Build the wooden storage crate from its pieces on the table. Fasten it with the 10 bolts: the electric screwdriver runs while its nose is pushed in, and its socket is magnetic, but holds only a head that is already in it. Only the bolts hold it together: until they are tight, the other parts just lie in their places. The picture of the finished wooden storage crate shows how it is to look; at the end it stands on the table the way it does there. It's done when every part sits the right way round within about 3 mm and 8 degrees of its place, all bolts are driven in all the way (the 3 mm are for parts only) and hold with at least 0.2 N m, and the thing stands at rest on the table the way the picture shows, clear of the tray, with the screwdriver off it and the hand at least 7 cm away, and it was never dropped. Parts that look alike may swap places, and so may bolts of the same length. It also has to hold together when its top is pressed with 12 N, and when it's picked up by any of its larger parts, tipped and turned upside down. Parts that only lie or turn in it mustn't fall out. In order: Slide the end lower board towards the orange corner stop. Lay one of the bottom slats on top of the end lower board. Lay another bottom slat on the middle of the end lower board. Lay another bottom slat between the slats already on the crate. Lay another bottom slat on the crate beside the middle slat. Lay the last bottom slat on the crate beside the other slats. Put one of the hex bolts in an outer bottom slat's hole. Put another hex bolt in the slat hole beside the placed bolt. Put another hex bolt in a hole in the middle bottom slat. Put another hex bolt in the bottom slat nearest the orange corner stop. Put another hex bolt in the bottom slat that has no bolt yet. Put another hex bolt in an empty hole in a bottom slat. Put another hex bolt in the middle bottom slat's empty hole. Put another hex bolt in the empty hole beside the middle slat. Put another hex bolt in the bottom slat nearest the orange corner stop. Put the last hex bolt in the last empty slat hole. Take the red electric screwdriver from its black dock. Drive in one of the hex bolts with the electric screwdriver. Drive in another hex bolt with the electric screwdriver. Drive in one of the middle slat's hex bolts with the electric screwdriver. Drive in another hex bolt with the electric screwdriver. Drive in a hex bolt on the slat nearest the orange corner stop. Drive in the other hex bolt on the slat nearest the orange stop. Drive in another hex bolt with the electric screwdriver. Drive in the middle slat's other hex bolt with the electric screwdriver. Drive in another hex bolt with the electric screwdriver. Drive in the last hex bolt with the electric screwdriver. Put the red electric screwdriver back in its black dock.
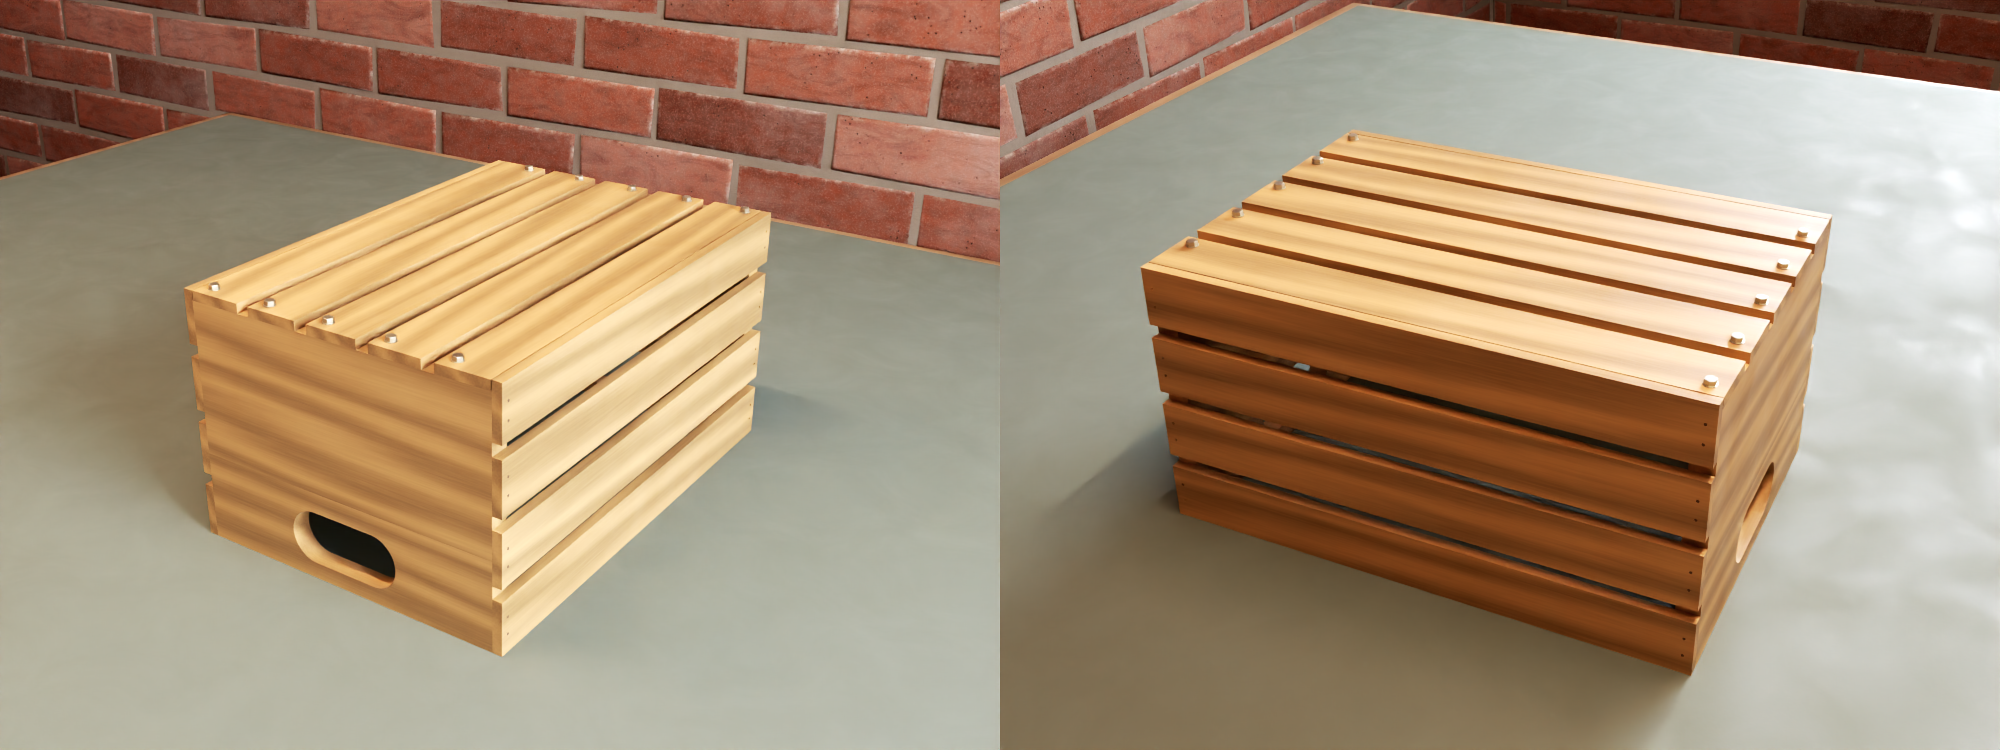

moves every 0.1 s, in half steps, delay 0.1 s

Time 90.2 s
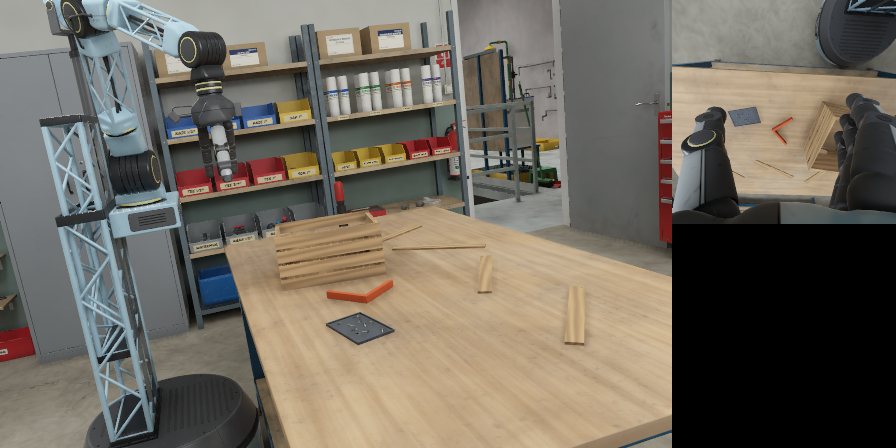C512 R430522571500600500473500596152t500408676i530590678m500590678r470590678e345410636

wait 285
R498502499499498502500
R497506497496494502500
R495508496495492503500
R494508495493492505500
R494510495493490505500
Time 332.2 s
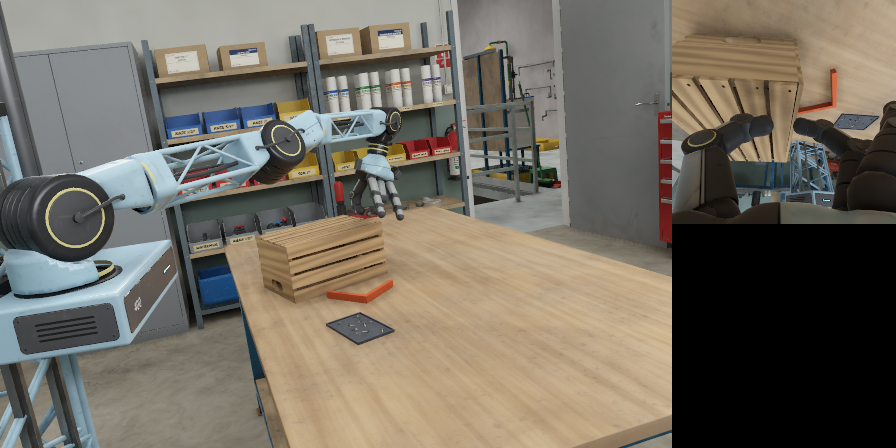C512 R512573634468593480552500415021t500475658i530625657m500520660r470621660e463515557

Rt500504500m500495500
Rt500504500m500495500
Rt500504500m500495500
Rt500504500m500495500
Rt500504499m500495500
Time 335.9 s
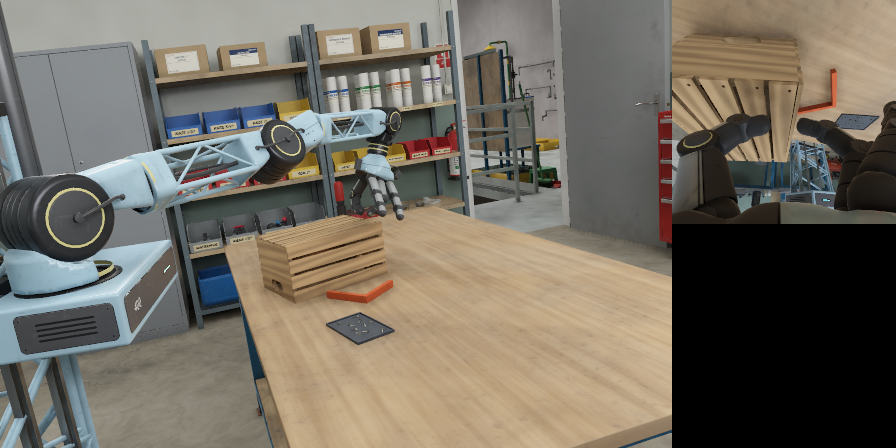C512 R512572634468593480552500415032t500471658i530625656m500526660r470625657e463514557

R498456496
R498464496e503488497
R500480497
hold
R498500499
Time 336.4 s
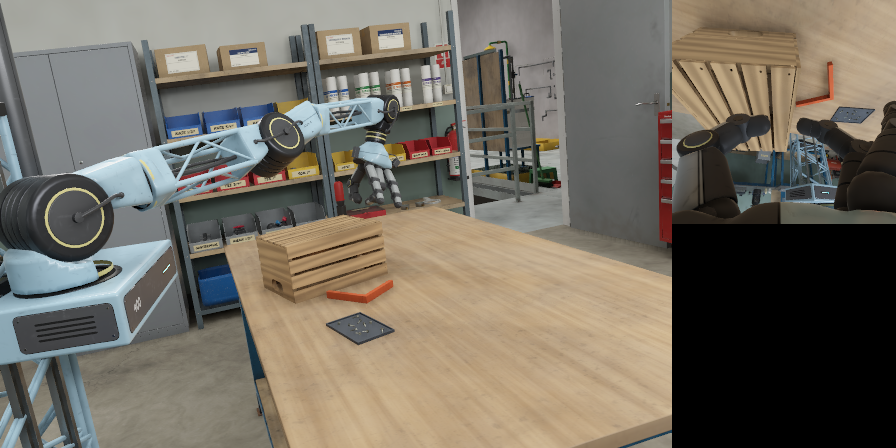C512 R512564633468593480552500414032t500471658i530625656m500526660r470625657e463511556

hold
hold
hold
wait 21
R500506500t500499500m500501500
R500516500e495500503
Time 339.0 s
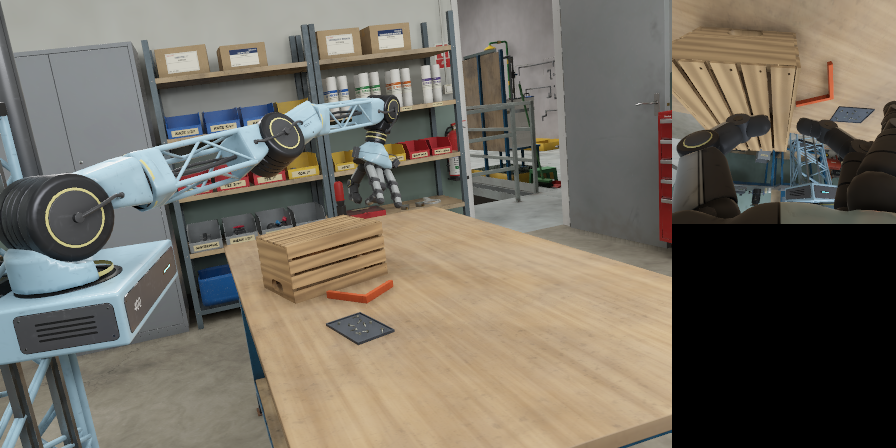C512 R512564633468593480552500415032t500471658i530625656m500526660r470625657e463511557

R498522499e476468513
R497522497m500501500
R498518499
R503518500
R503510500
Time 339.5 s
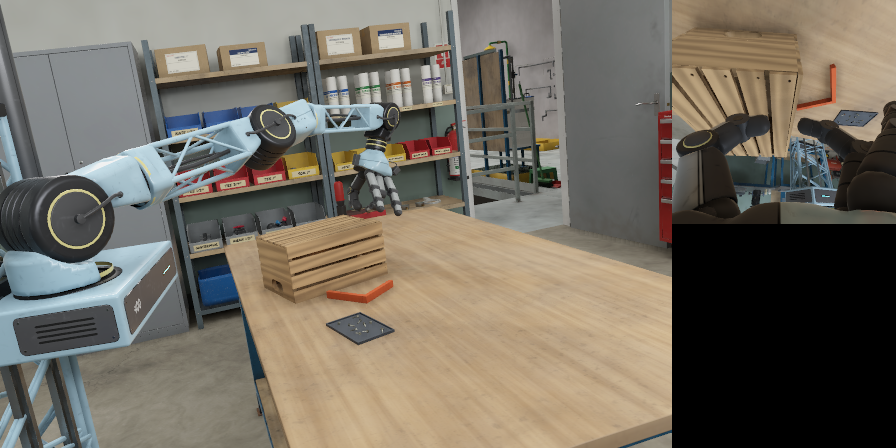C512 R512570633468593480552500414034t500470658i530625656m500527660r470625657e459507559

hold
hold
hold
hold
hold
hold
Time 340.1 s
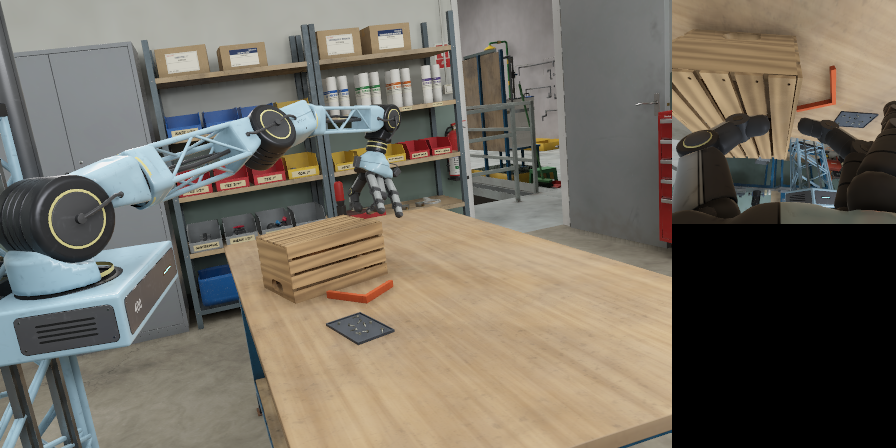C512 R512570633468593480552500415034t500470658i530625656m500528660r470625657e459506559

R500502500
R502504501
R503508503
R503508503
R502506501
R500504500
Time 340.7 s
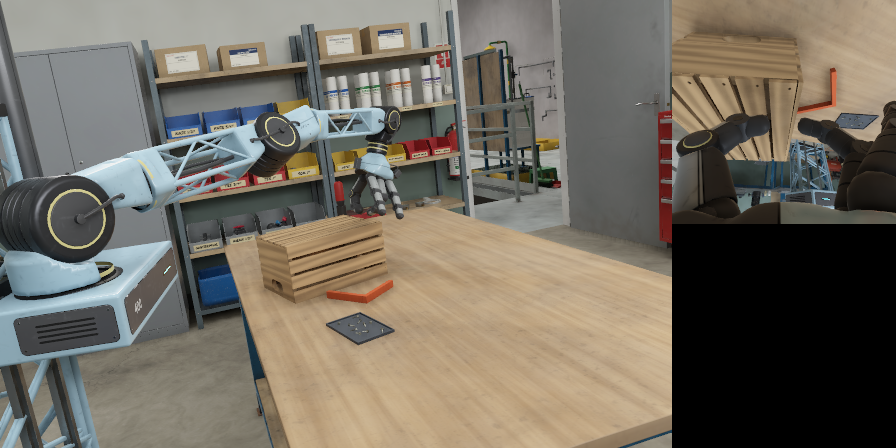C512 R512572634468593480552500415034t500470658i530625656m500528660r470625657e462513558

Re509518495
R500500500
hold
hold
hold
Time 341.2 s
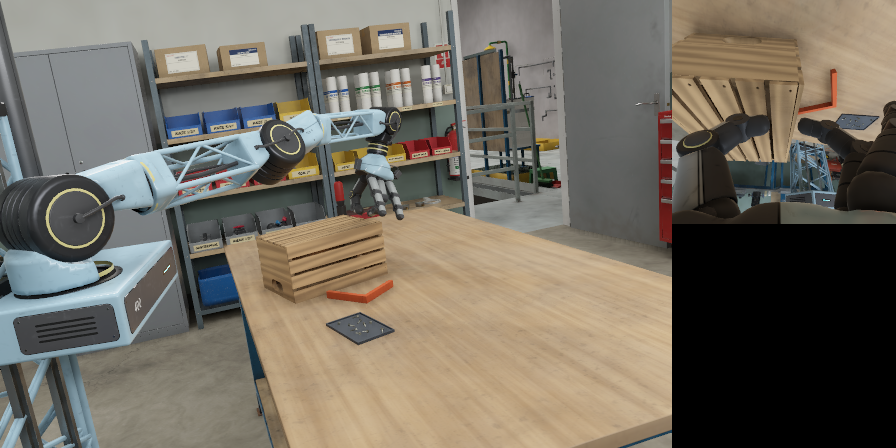C512 R512572634468593480552500415034t500470658i530625656m500528660r470625657e463515557

Rt500502500m500499500
Rt500506500m500495500
hold
Rm500495500
Rt500503500m500495500
Rt500502500m500495500
Rt500503500m500495500
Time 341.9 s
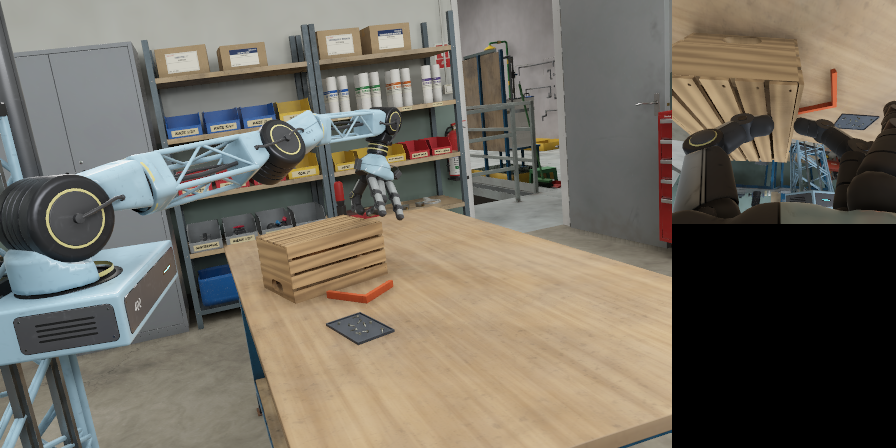C512 R512572634468593480552500414022t500476658i530625656m500521660r470625657e463515557

Rt500504499m500495500
Rt500504499m500495500
Rt500504499m500495500
Rt500504500m500495500
Rt500504500m500495500
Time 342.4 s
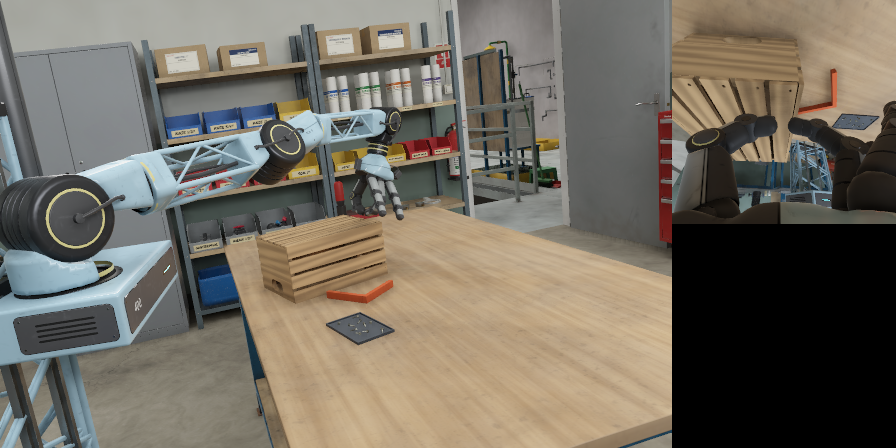C512 R512572634468593480552500414010t500480658i530625656m500514660r470625657e463515557

Rt500504500m500495500
Rt500504500m500495500
Rt500504500
Rt500505500
Rt500505500
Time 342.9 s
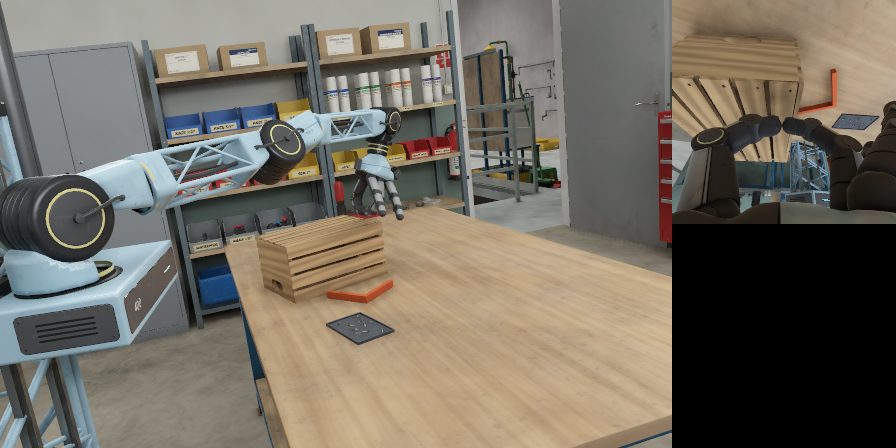C512 R512572634468593480552500414000t500485658i530625656m500508660r470625657e463515557

Rt500505500
Rt500501498i500499502m500496498r500499501
Rt500502497i500496504m500494496r500495505
Rt500502497i500493506r500493506
Rt500503498i500493506r500491507
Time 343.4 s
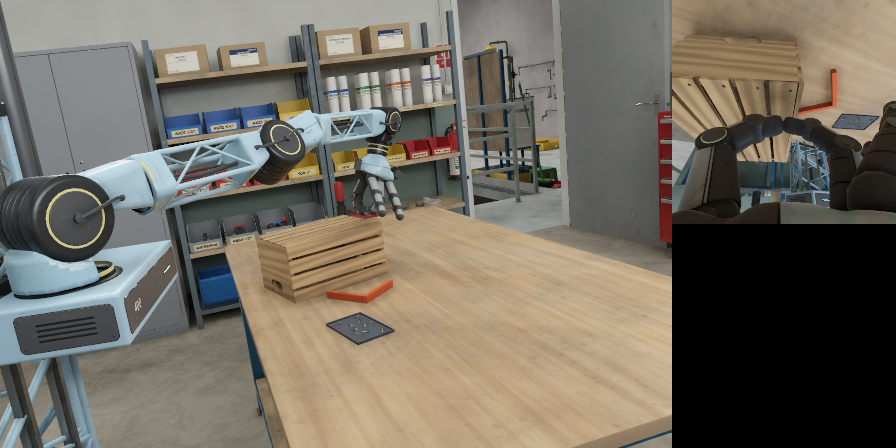C512 R512572634468593480552500414000t500488658i530623659m500507660r470622659e463515557

Ri500492506m500495498r500493506
Ri500492506r500496503
Ri500492506r500499501
Ri500492505
Rt500502499i500495503m500497498
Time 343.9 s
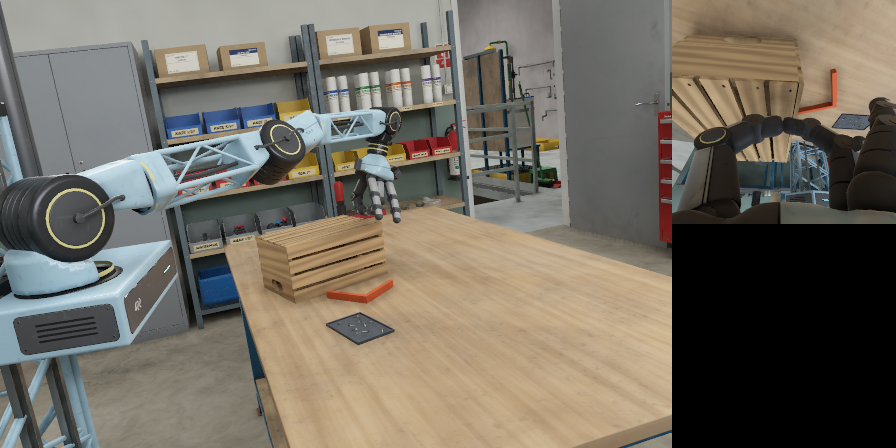C512 R512572634468593480552500414000t500488658i530612667m500507660r470612667e463515557

Rt500495500i500504497m500505499r500505496
Rt500487500i500514490m500515500r500505496
Rt500484502i500515489m500519501r500513489
Ri500512491m500515501r500512490
Rt500492501r500512490
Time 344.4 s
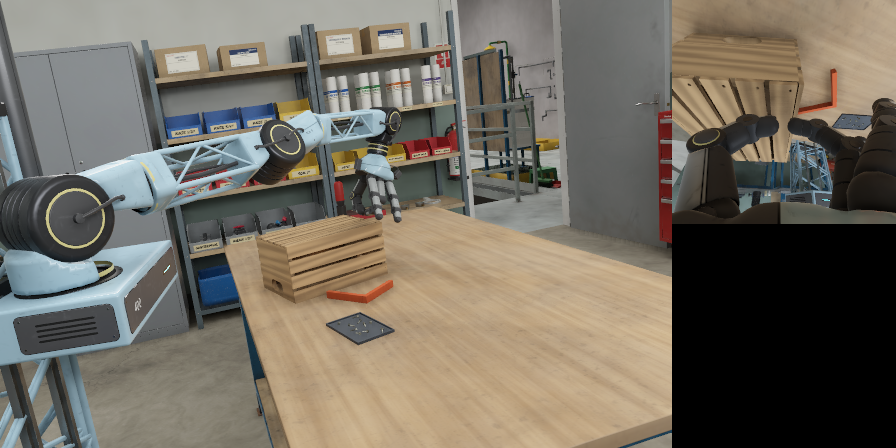C512 R512572634468593480552500414016t500479658i530619662m500518660r470614666e463515557

hold
Rt500498499
Rr500501499
Ri500502498
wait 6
R498488499e495484503
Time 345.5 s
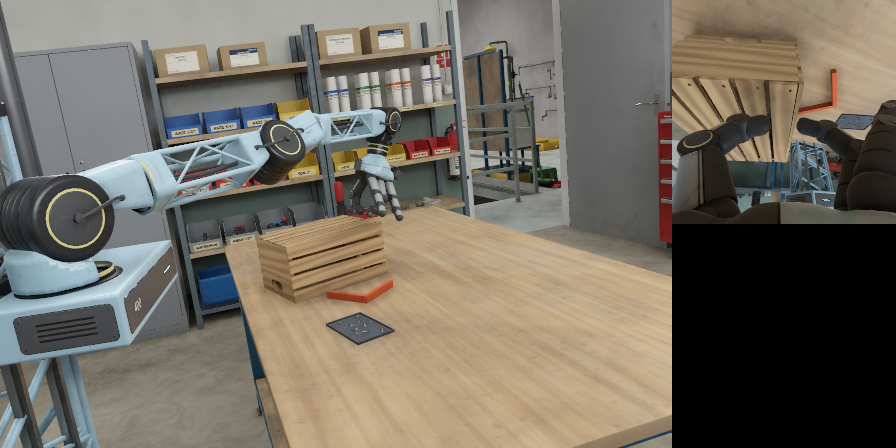C512 R512572634468593480552500414032t500471658i530623659m500526660r470624657e463515557

R500474497
R501468496
R503474497
R500482500
hold
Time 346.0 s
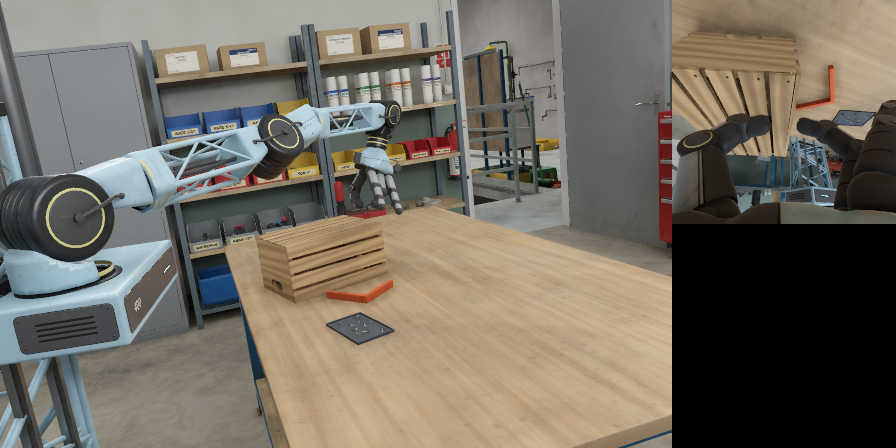C512 R513567634468593480552500414032t500471658i530623659m500526660r470624657e463512557

R498498499
hold
hold
hold
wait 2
Re495488503
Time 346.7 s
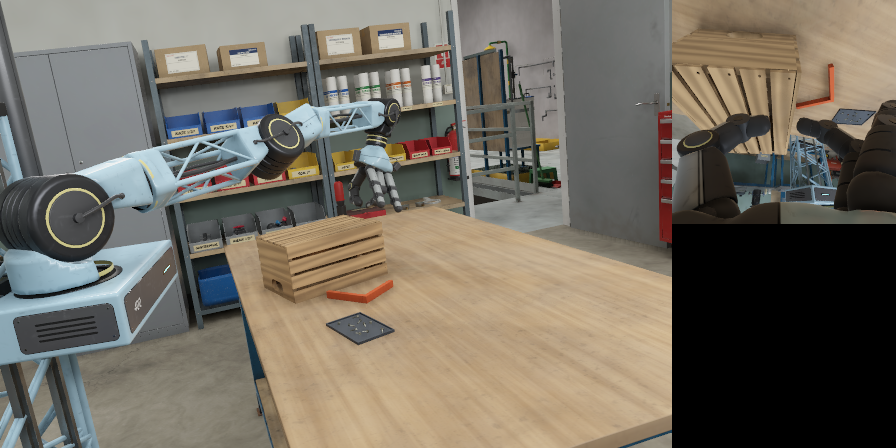C512 R512566634468593480552500414032t500471658i530623659m500526660r470624657e463512557

hold
hold
hold
hold
hold
hold
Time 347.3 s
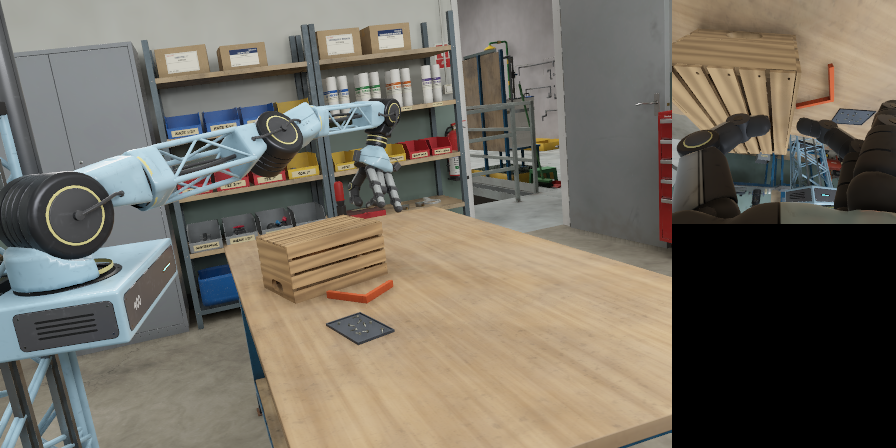C512 R512566634468593480552500414032t500471658i530623659m500526660r470624657e462510557

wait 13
Rm500501500
R500510497
R497524495
R495530496m500501500
R497524497
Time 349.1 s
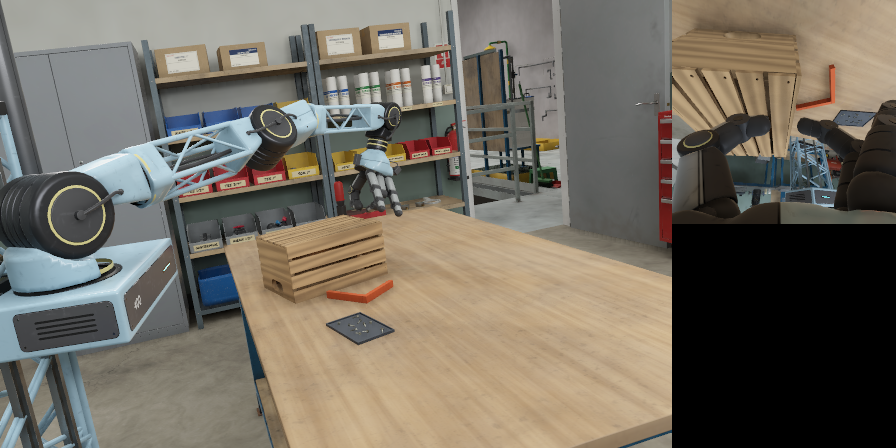C512 R511570633468593480552500415033t500471658i530623659m500527660r470624657e458505560

R503520497
hold
hold
hold
hold
hold
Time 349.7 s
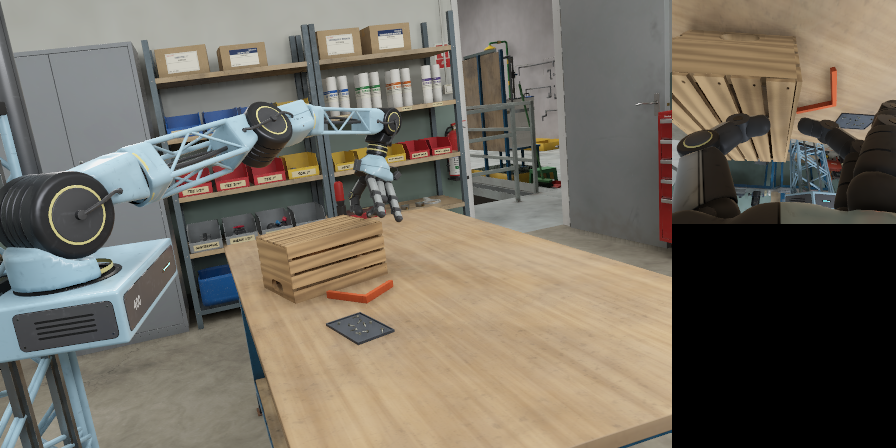C512 R512573633468593480552500415033t500471658i530623659m500528660r470624657e457504560

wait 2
R500500500
R502502501
R502506501
R502508501
R500506503
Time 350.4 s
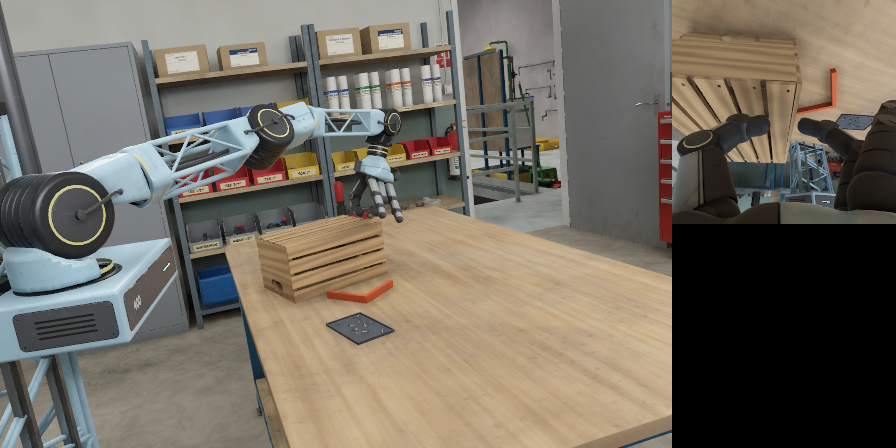C512 R512574633468593480552500415033t500471658i530623659m500528660r470624657e458507560

R500506503
hold
R500502500
hold
hold
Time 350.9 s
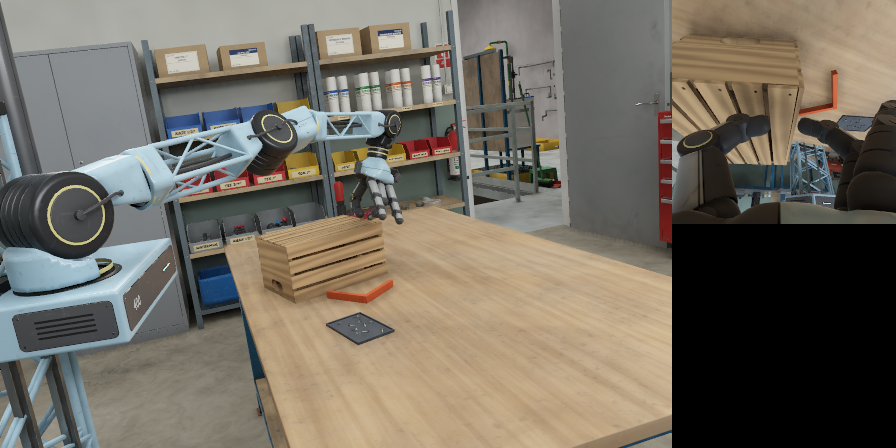C512 R512575634468593480552500415033t500471658i530623659m500528660r470624657e460510559

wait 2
Rt500503500i500502498m500497500
Rt500505500m500495500
Rt500505500m500495500
Rt500504500m500495500
Rt500503500m500495500
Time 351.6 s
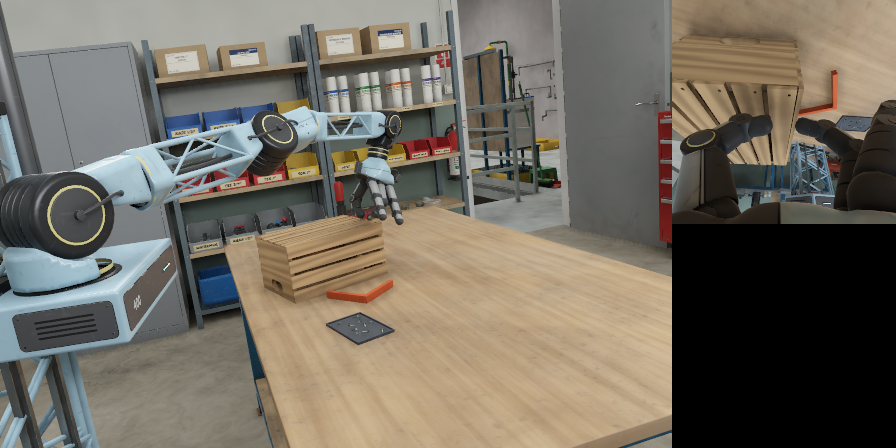C512 R512575634468593480552500415025t500475658i530622659m500523660r470624657e460510559

Rm500495500
Rt500503500m500495500
Rt500504500m500495500
Rm500495500
Rt500504500m500495500
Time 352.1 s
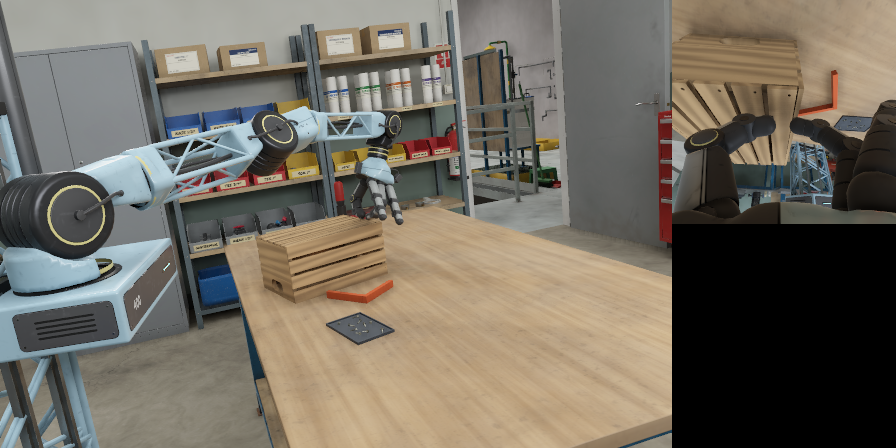C512 R512575634468593480552500415015t500478658i530622659m500517660r470624657e460510559

Rt500504500m500495500
Rt500505499m500495499
Rt500505499m500495499
Rt500505499m500496500
Rt500504500m500497500
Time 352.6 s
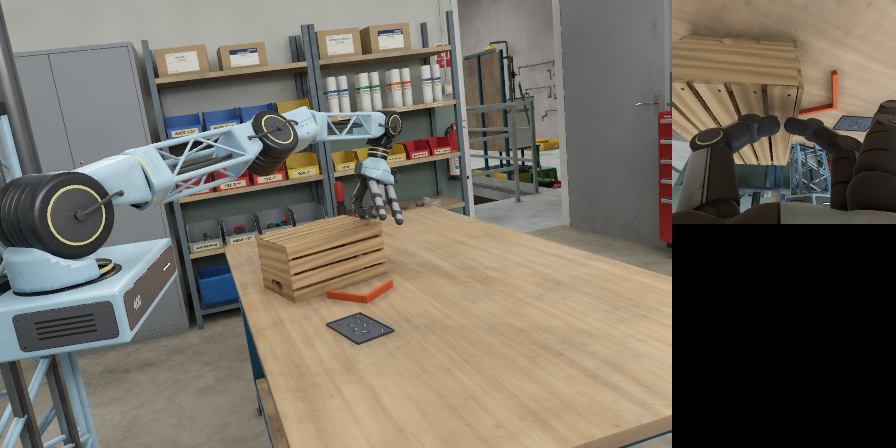C512 R512575634468593480552500415001t500484658i530622659m500509660r470624657e460510559

Rt500504500
Rt500505500
Rt500501499m500498499
Rt500502498i500499500m500494497r500497503
Rt500502498i500496504r500493506
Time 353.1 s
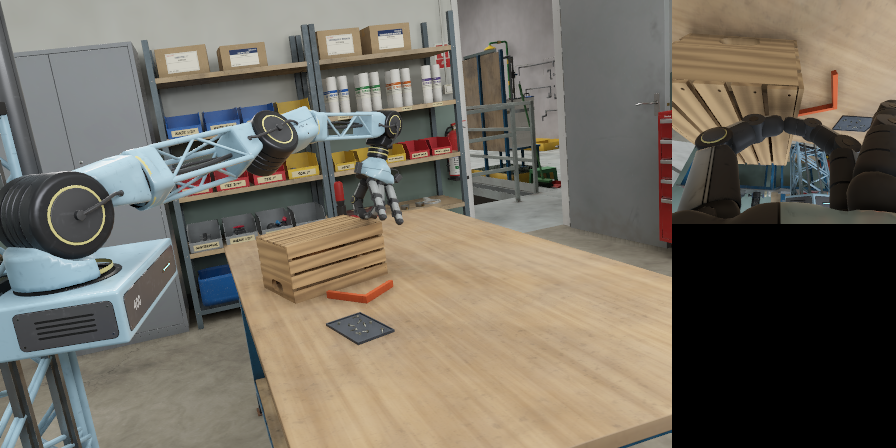C512 R512575634468593480552500415000t500488658i530622659m500508661r470624657e460510559

Rt500503498i500494505r500493506
Ri500495504r500492506
Ri500495504r500492506
Ri500496503r500492506
Ri500497502r500492505
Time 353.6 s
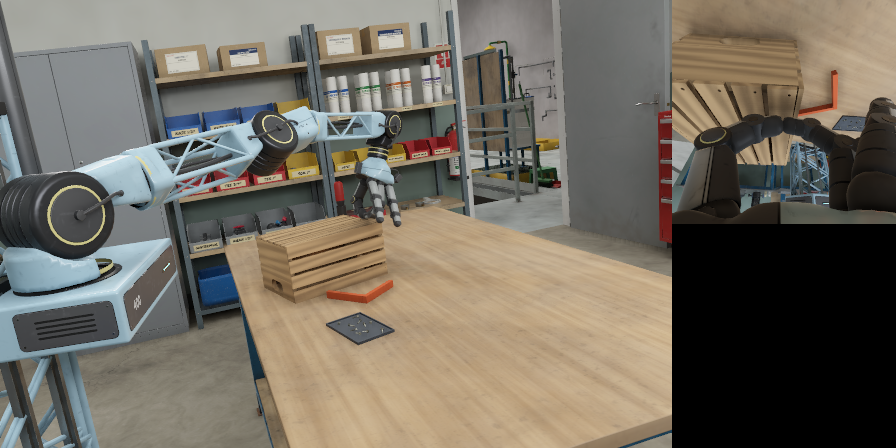C512 R512575634468593480552500415000t500488658i530613667m500507660r470612667e460510559

hold
Rt500501499i500500499m500497498r500498501
Rt500494500i500506495m500506500r500508495
Rt500486501i500512491m500516500r500515489
Rt500485500i500513490m500519500r500514490
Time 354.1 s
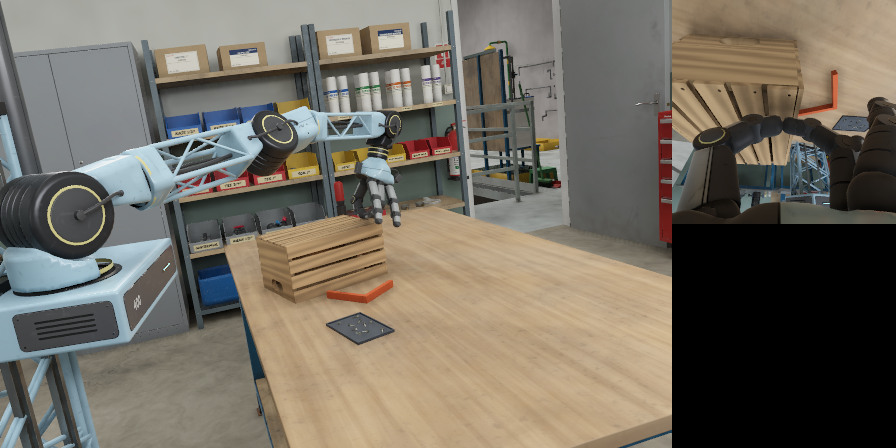C512 R512575634468593480552500415005t500483658i530616664m500512660r470614666e460510559

Rt500488500r500510492
Rr500505495
Rt500497500r500502498
hold
hold
hold
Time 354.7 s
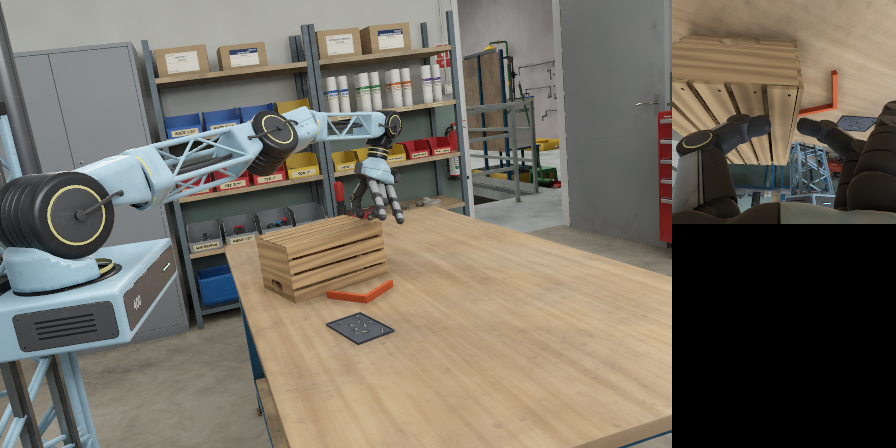C512 R512575634468593480552500415032t500471658i530625657m500526660r470625657e460510559

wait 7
R500492500
R500478500
R498464499
R500458497e509496492
R498464499e515512489
R503482497
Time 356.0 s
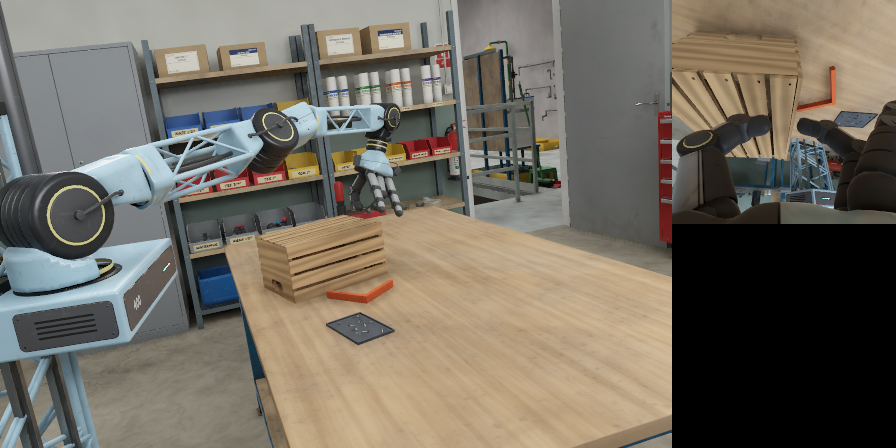C512 R512568634468593480552500415032t500471658i530625657m500526660r470625657e461508558

hold
hold
hold
R500500500
hold
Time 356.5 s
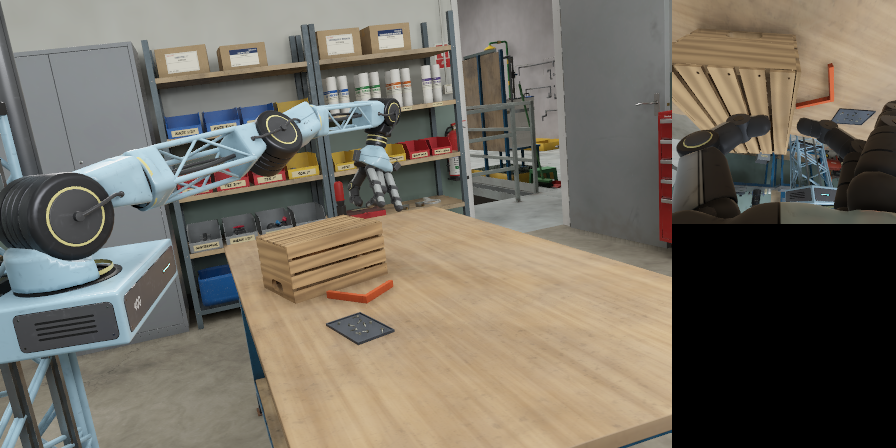C512 R512566634468593480552500414032t500471658i530625657m500526660r470625657e462510557

hold
hold
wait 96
R502500504503500497500e481468510
R505502507506500492500
R503500503507500488500m500501500
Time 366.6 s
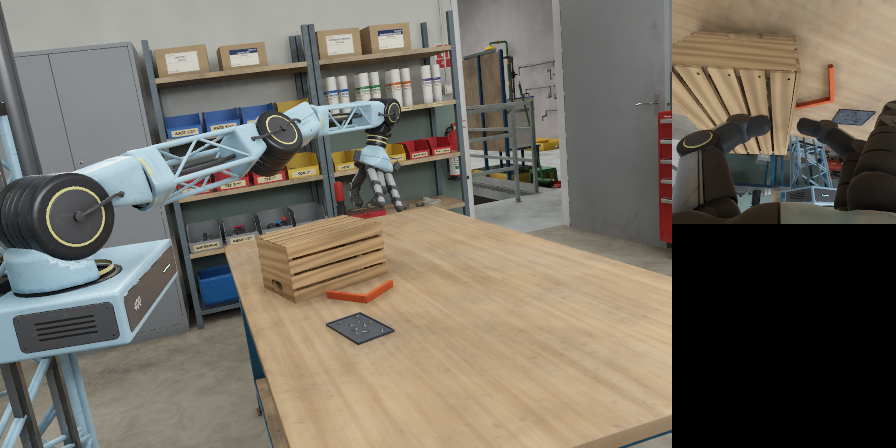C512 R513567634469593482552500414032t500471658i530625657m500526660r470625657e458503559

R507502501510500482500
R510504503512500476500
R510506506516500472500
R512506507519500469500t500499500
R512516505516502472500
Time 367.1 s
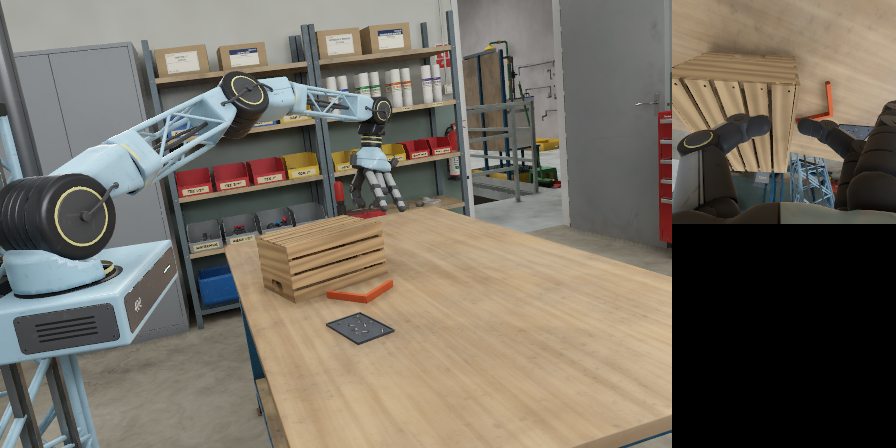C512 R515569636486599493552501414033t500471658i530625657m500527660r470625657e440479563

R509530505512502476500
R505538504507500485500
R502534501
R500522500
hold
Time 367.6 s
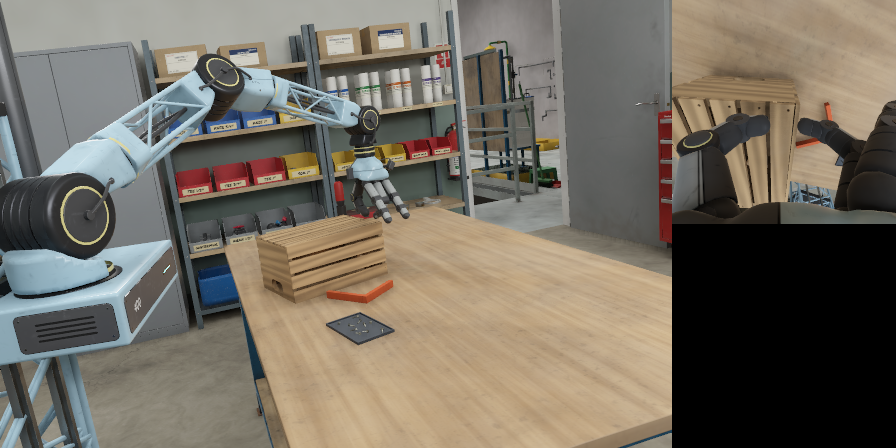C512 R517576637499600500552501414033t500471658i530625657m500527660r470625657e434475564

hold
hold
R501500498
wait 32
R501502498
R501504498
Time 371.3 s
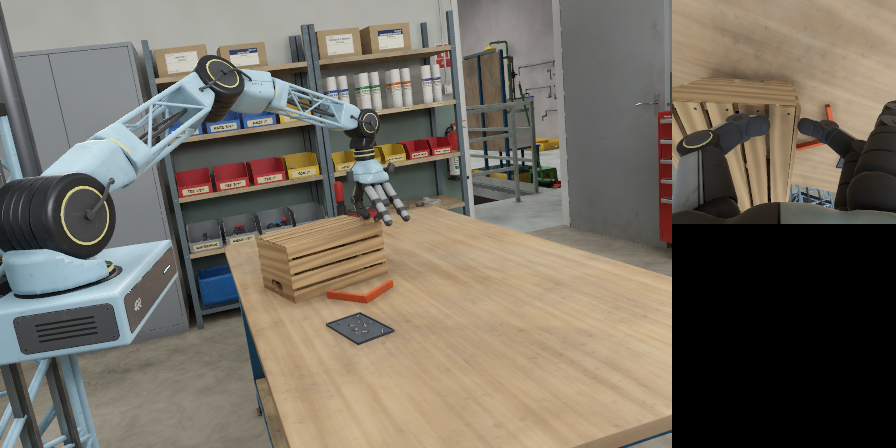C512 R517577637499600500552500414033t500471658i530625657m500527660r470625657e434476564

R501504498
R500504500
hold
hold
hold
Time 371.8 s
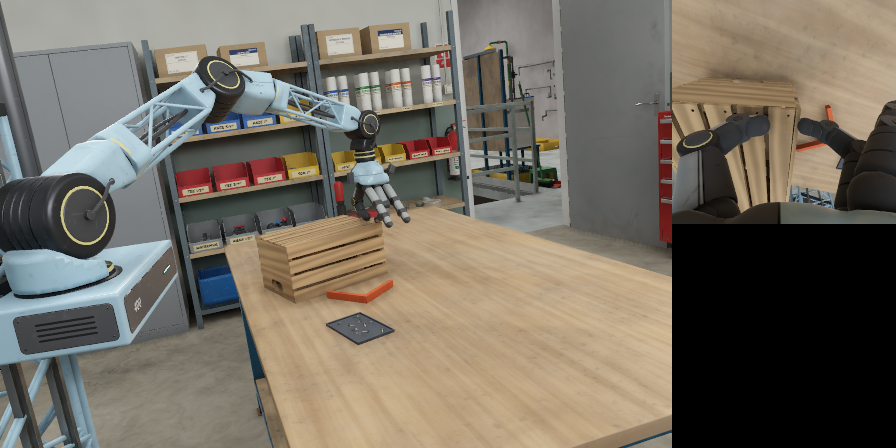C512 R517578637499600500552500414033t500471658i530625657m500527660r470625657e434476564

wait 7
Rt500503500m500497500
Rt500505500m500495500
Rt500502500m500499500
Rt500502499i500498501m500498499r500497502
Rt500501499i500496504m500498499r500494505
Ri500495504r500493506
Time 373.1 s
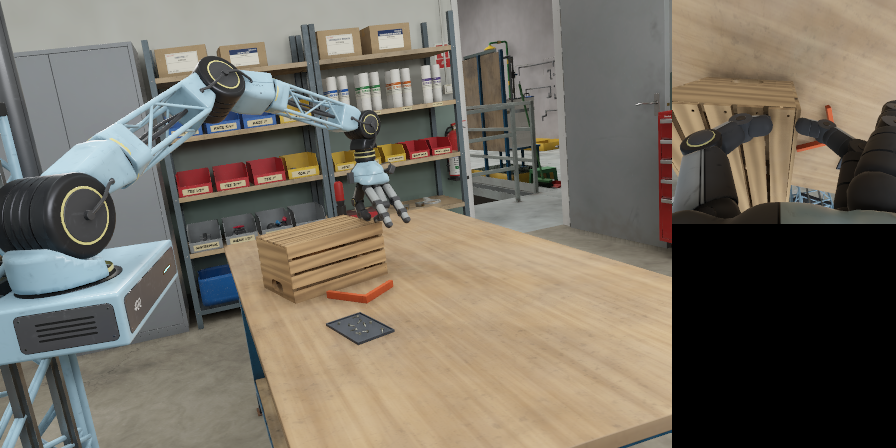C512 R517578637499600500552500414026t500474657i530622659m500524659r470622659e434476564

Ri500492506r500494505
Rt500501500m500498500r500492506
Ri500493505
Rt500501500i500495504r500495503
Rt500502500i500496503m500499500r500497502
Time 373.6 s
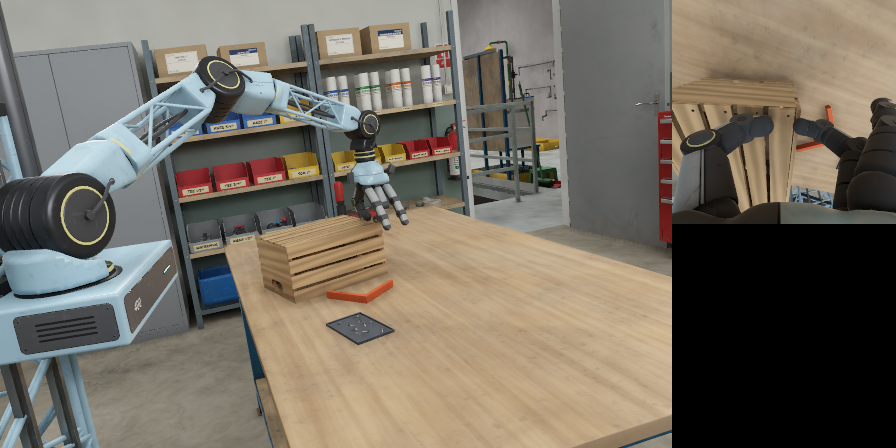C512 R517578637499600500552500414023t500475657i530613666m500521659r470612667e434476564

Rt500501501i500511491m500501501r500512490
Ri500513490r500512491
Rr500511492
Rr500505496
hold
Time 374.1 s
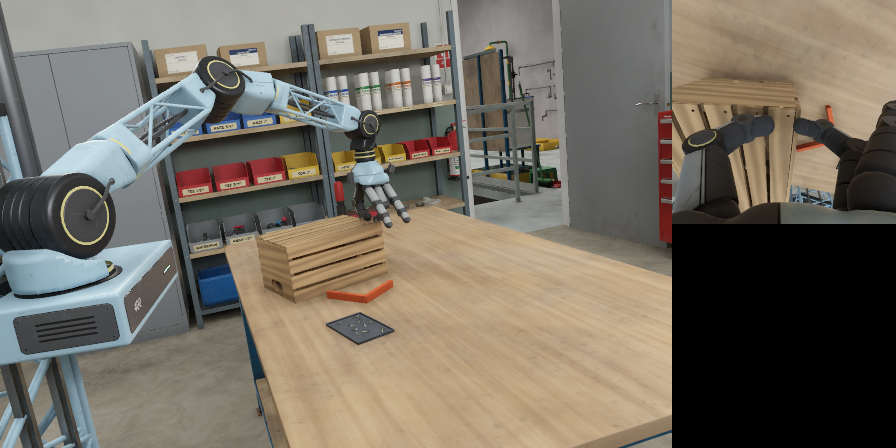C512 R517578637499600500552500414022t500476658i530625657m500522660r470625657e434476564

hold
Rr500503497
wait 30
Rt500499500m500501500
Rt500495500m500505500
Rt500493500m500507500
hold
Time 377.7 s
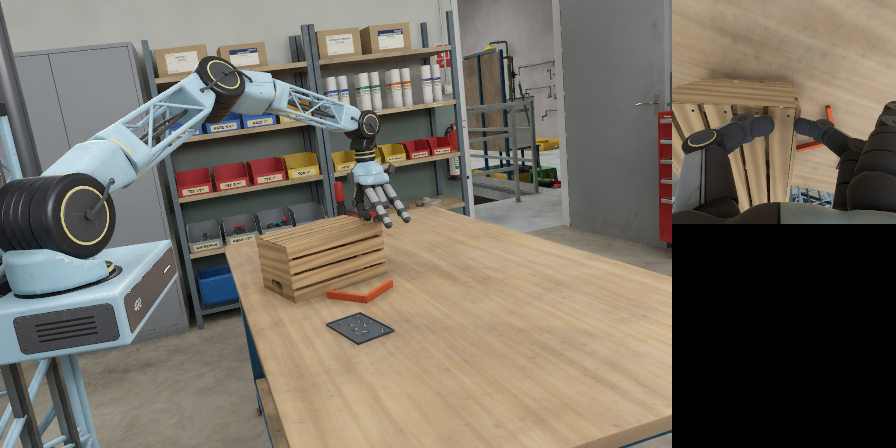C512 R517578637499600500552500414025t500475658i530625657m500523660r470622659e434476564

hold
hold
hold
Rt500499500
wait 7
R500502500
hold
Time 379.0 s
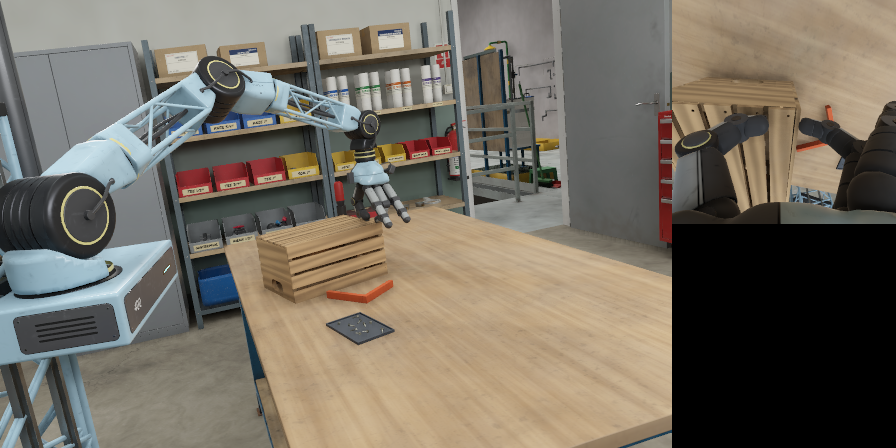C512 R517578637499600500552500414037t500469658i530625657m500529660r470622659e434476564

hold
R500500497
R500502497
R500502500
R500502500
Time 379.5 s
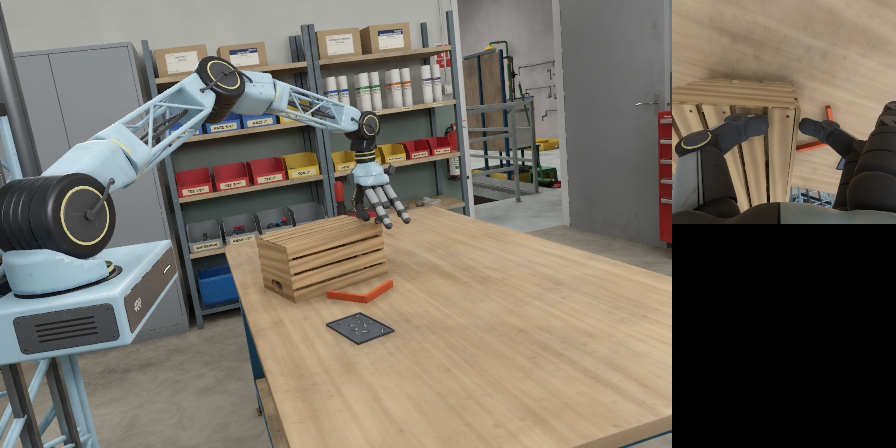C512 R517579637499600500552501414037t500469658i530625657m500529660r470622659e434476564

R500500500
hold
hold
hold
hold
hold
hold
Rt500499500
hold
hold
hold
hold
hold
hold
Rt500500501
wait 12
Rt500499500
hold
hold
hold
hold
hold
hold
hold
hold
hold
Rt500501500m500499500r500502498
hold
Rt500502499i500497502m500497499r500500499
Ri500495504m500497499r500498501
Ri500495505r500498502
Rt500502500i500492506r500499500
Ri500492506r500501499
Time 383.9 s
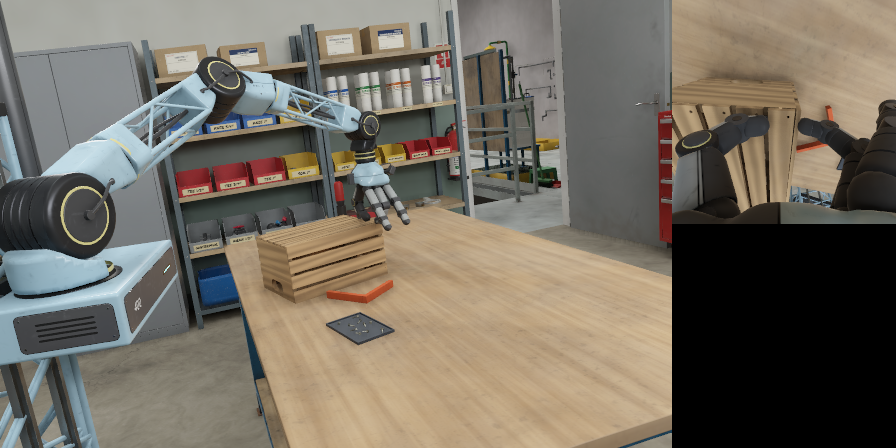C512 R517579637499600500552500414034t500470657i530620661m500527660r470616664e434476564

Ri500493505
Ri500495503m500497499
Rt500501500i500497502
hold
Rr500503498
hold
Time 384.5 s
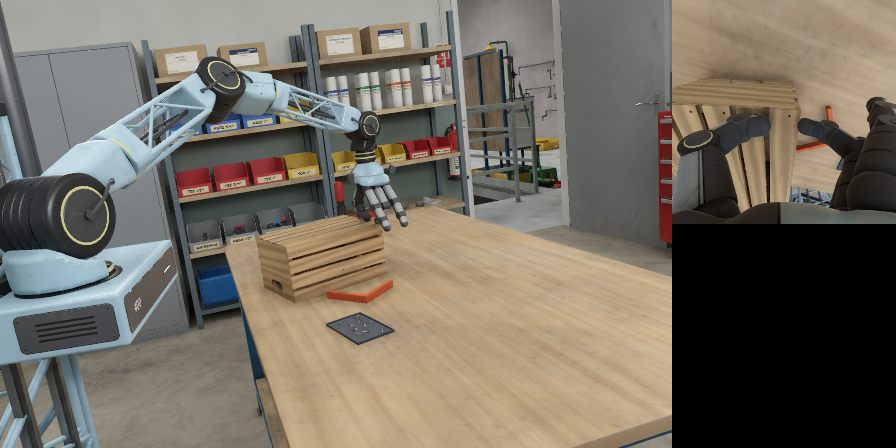C512 R517579637499600500552501414032t500471657i530611667m500527660r470613666e434476564

hold
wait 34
Ri500501500r500501499
Rt500498500i500506496m500500499r500504496
Rt500496500i500511491m500503500r500505496
Rt500495500i500512490m500504500r500506495
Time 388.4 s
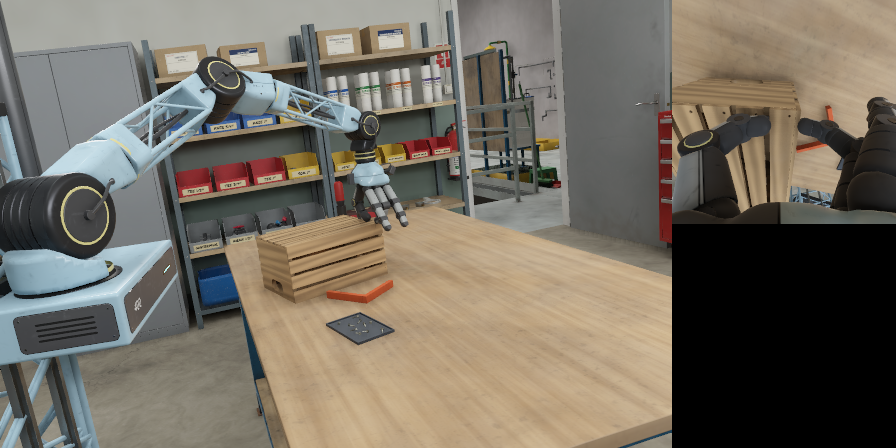C512 R517579637499600500552501414033t500471657i530614666m500528660r470615665e434476564

Rr500506495
Rr500505496
Rr500505496
Rr500505496
Rt500500501r500503497
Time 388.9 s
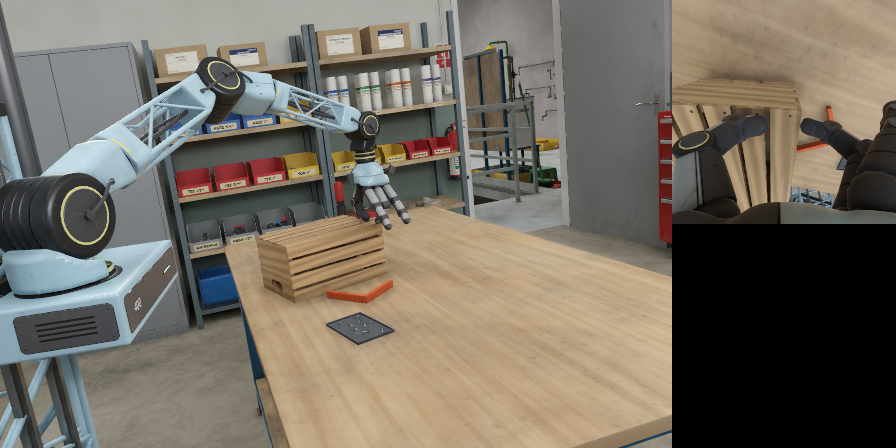C512 R517579637499600500552500414041t500467657i530624657m500531660r470622660e434476564

hold
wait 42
Rt500500499
hold
hold
Rt500500501
